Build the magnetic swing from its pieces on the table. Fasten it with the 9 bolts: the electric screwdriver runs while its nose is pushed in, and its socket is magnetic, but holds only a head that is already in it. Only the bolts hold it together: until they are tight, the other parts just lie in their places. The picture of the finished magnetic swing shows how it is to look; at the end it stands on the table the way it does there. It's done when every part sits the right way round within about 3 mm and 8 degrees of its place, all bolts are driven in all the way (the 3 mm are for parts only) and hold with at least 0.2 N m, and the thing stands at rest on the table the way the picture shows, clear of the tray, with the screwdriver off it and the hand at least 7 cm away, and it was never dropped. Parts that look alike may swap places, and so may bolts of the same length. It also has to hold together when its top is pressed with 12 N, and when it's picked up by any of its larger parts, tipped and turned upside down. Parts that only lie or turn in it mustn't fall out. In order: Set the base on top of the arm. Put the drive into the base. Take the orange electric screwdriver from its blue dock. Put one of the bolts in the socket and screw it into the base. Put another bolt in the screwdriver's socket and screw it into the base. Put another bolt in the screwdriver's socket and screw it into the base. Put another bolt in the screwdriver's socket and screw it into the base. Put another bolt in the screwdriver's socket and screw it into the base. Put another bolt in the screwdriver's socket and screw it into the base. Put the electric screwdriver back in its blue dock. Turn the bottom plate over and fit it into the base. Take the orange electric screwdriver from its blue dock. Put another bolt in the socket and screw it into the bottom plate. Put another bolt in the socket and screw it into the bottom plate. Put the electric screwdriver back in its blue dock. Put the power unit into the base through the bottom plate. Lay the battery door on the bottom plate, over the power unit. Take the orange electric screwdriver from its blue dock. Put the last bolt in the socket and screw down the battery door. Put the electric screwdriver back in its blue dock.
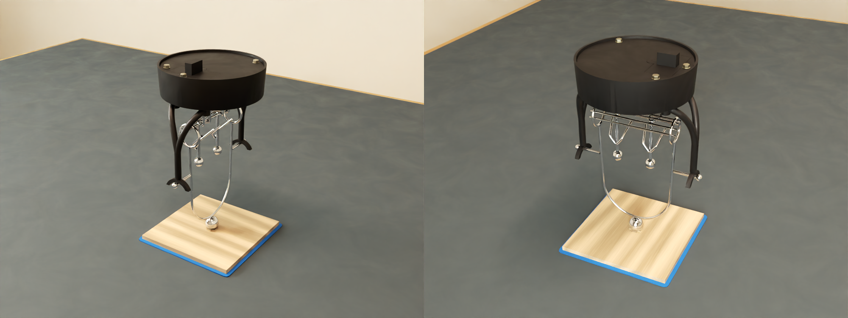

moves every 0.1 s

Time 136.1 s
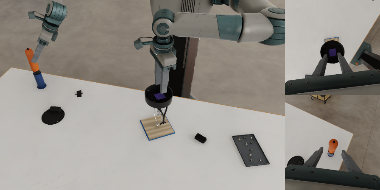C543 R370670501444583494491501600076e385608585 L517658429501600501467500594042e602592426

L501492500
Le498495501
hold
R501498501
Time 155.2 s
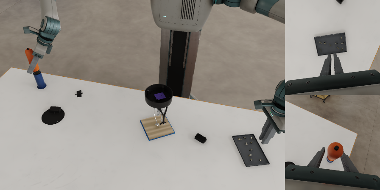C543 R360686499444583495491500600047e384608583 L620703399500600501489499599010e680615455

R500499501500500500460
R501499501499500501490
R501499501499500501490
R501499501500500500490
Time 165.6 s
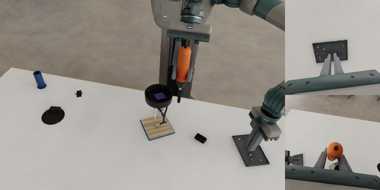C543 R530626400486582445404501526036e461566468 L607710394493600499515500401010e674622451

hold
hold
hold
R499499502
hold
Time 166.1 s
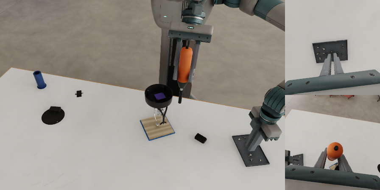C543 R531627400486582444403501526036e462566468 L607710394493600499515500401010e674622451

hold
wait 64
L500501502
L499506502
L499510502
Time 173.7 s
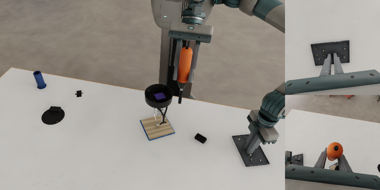C543 R531627400486582444403501526036e462566468 L607715394493600499515500401010e673624451

hold
hold
hold
hold
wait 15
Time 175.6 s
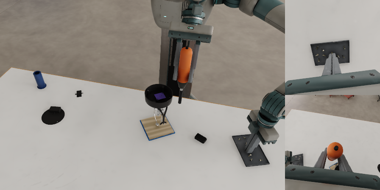C543 R531627400486582444403501526036e462566468 L607715394493600499515500401002e673624451

L500493502
L500486501
L497473502499505502500
L492463503499512504500
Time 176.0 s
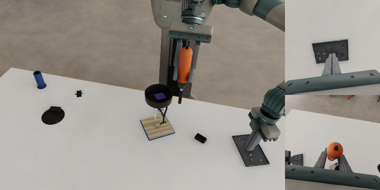C543 R531627400486582444403501526036e462566468 L607710394492600499512500401002e674622451

L485463504498523508500e505486502
L478471504497532511500
L473480504495537513500
L470483504493539515500
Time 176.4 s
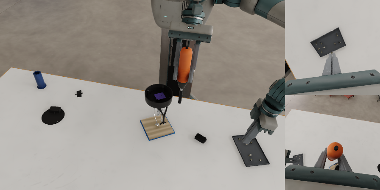C543 R531627400486582444403501526036e462566468 L599700396479598500474495404002e676619452

L471484505491539515500
L471483505489538516500
L472484506487538516500
L472484505486537516500
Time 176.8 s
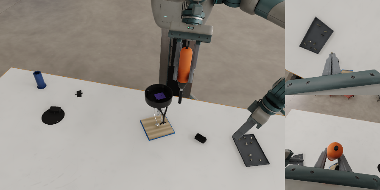C543 R531627400486582444403501526036e462566468 L589694397461592502436474428002e677620454

L472484504484537515500
L472484504482536516500
L473484504480535516500
L473484505479534516500
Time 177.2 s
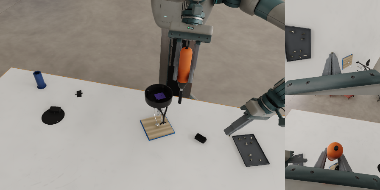C543 R531627400486582444403501526036e462566468 L579689399445583504420449469002e678623455

R500497502 L473483506478532516500e500509502
L472483507476532517500
L473483506475530517500
L473482506473529517500
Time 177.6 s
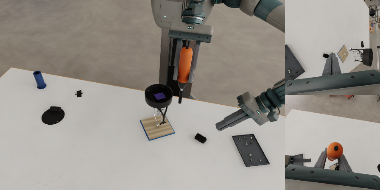C543 R531627400486582444403501526036e462566468 L570684401431572505430431517002e678627456

L473482505472528517500
R499498502 L473482505471527517500
L473482504470525517500
L473482505469524517500
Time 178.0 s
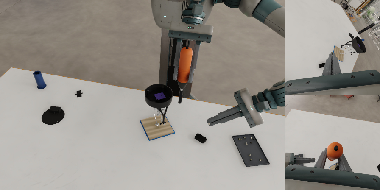C543 R531627400486582444403501526036e462566468 L561678402419558507457433561002e677633457

L474482505467522517500
L474482505466521517500
L474482504465519517500
L473482504465518518500
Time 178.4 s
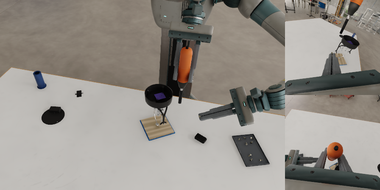C543 R531627400486582444403501526036e462566468 L552672404410543508489460591002e674642458

L470481504465516517500
L466479505466513517500
L464479506474509513500
L466481506484505508500e480511490
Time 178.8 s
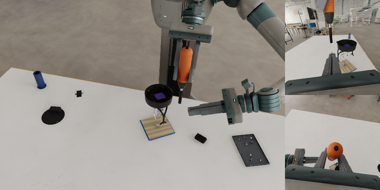C543 R531627400486582444403501526036e462566468 L540666405405529509508496600002e667652458

L472486505
L480490503
L487495503
L492496502
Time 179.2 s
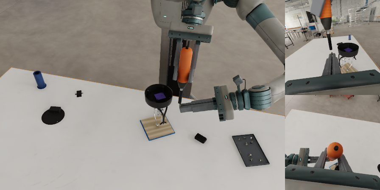C543 R531627400486582444403501526036e462566468 L534663406404527509509499600002e663652454

L495498502
hold
L498499501
hold
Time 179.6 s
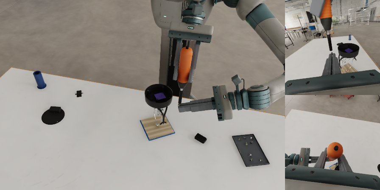C543 R531627400486582444403501526036e462566468 L533663406404527509509499600002e662652454

hold
hold
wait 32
L499498501499500500509
L499496501
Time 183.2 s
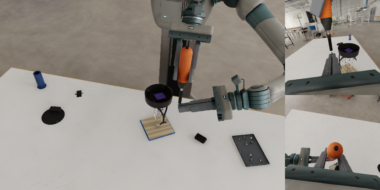C543 R531627400486582444403501526036e462566468 L533663406404527508509500600002e662652454

L500493501499501500509
L500491501500501500509
L500491501
L500493501500500501509
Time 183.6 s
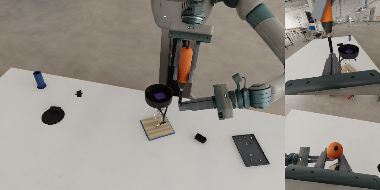C543 R531627400486582444403501526036e462566468 L533660405404527509510500600002e662652453

L500494501500500503500
L499495501500500506500
L498494501501500510500
L498494502501499513509
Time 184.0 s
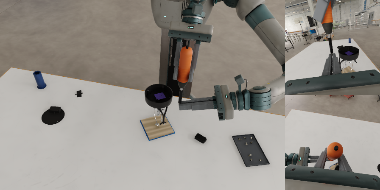C543 R531626400486582444403501526036e462566468 L533659405402520510510500600003e662654455

L498494502501499515500
L497495501501500515500
L498495500501500514500
L498495501501500510500
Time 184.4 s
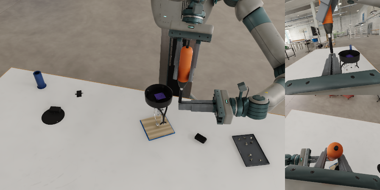C543 R531626400485582444403501526036e462566468 L532659405400503509509500600003e658664459

L499494501
hold
L500494502
hold
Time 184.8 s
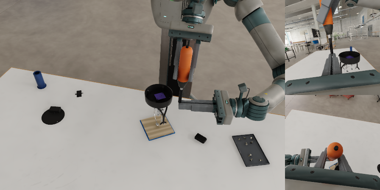C543 R531626400485582444403501526036e462566468 L532658405400501509509500600003e657666460

hold
L500496502
L500496501
hold
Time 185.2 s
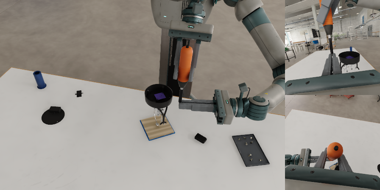C543 R531626400486582444403501526036e462566468 L533657405400501509509500600003e658666460

L499497500500500501509
L499499501
L499500502
L499500502
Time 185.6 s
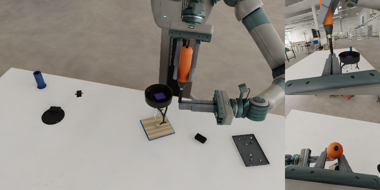C543 R531626400485582444403500526036e462566468 L533658405400500509509500600003e657667460

L499500502
hold
hold
hold
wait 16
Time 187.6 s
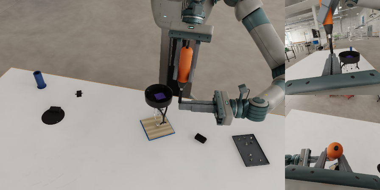C543 R531626400485582444403500526036e462566468 L533658405400500509509499600003e657667461

L499498501500500500514
L499498501500500500509
L499499502
hold
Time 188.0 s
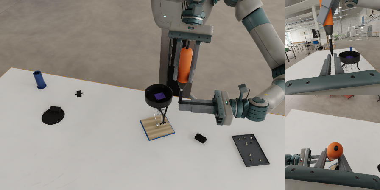C543 R531627400486582444403501526036e462566468 L532658405400500509509499600012e657667461

L500501502
L502505501499500499500
L505510501499500498500
L506512501499500497500
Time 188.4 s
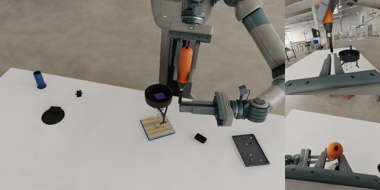C543 R531627400486582444403501526036e462566468 L534661405400502509509500600012e657667461

L505511501
L503506501500500498500
hold
hold
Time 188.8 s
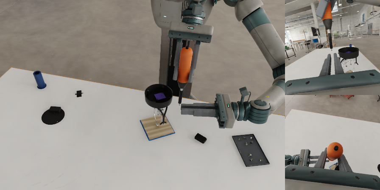C543 R531627400486582444403501526036e462566468 L535663405400504509509500600012e658667462

L499499502
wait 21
R499495504 L498498505500500500503
R498489506 L495497511
R493486516 L492496520500500500495
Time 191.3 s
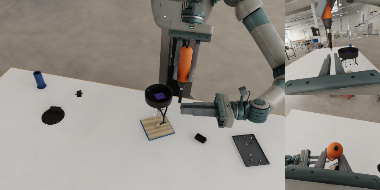C543 R531626400486582444403501526036e462566468 L534663406401504509509500600015e659667462

R486488530 L490495529
R479493543 L488494535
R475497550501500500500e470490516 L486493538
R474499554 L487492536500500500494
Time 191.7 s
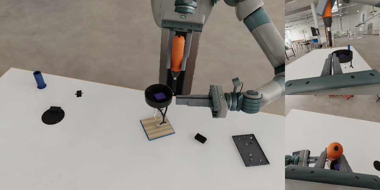C543 R525623413486581444403501526036e453562473 L531661417400504509509500600006e662667465

R474500556 L488493533
R477507551501500500500 L491496527
R480520542 L494499519
R486530528 L496502512
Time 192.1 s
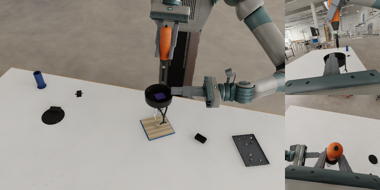C543 R517626430486582444403501525036e444560478 L527660427400504509509500600000e665667467

R492535515 L498504505
R497531506501500500500 L499504503
R499523503
R500514503
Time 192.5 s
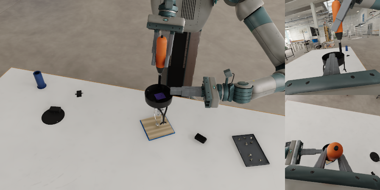C543 R515638433486582445403500525036e442567476 L527662428400504509509499600000e665668468

R500507503 L499499502
hold
R499501502
hold
